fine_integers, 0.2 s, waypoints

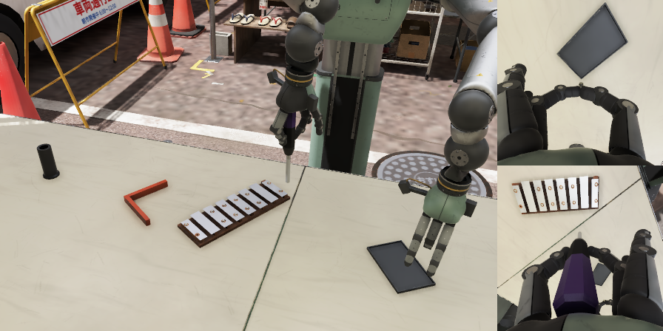R 571 -82 263, -8 -8 -99, -83 55 2, 21, tips 0 -22 144, 23 87 142, 0 17 145, -23 78 145. L 683 256 119, 1 -7 -100, -97 26 -3, 0, tips 0 8 128, 23 -85 142, 0 -5 130, -23 -85 141. Base. Camera 1503 81 808, -80 -23 -56, -28 96 1
57069,-8207,26255,14358,-26674,549,2117,0,-2164,14418,2303,8675,14151,0,1722,14453,-2303,7764,14521,68346,25563,11880,18917,-24634,923,0,0,758,12830,2303,-8469,14184,0,-526,13016,-2303,-8549,14140,0,0,0

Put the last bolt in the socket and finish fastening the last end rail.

57115,-8173,26454,14360,-26679,558,619,0,91,13484,2303,8866,13994,0,-1641,12487,-2303,7760,14526,68438,25561,12019,18912,-24639,942,0,0,505,12671,2303,-8459,14193,0,-140,12757,-2303,-8539,14147,-5,-13,-1
